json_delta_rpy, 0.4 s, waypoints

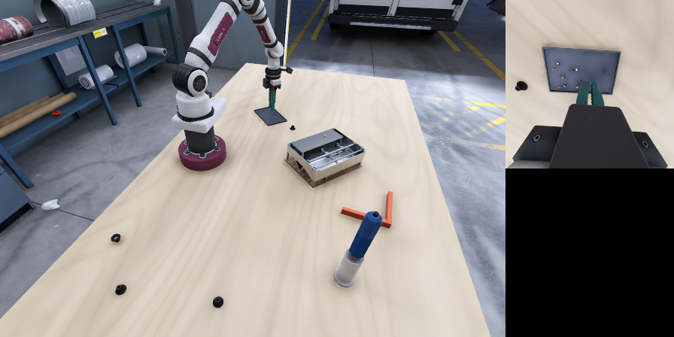R 163 384 36, 0 0 -100, -64 76 0, 6. Camera 400 -648 591, -23 71 -66, 95 30 0

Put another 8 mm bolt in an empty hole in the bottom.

{"arm": {"position": {"x": 8.5, "y": -15.8, "z": 26.5}, "rotation": {"roll": -0.3, "pitch": -4.2, "yaw": -3.8}, "grip": 0.04}}
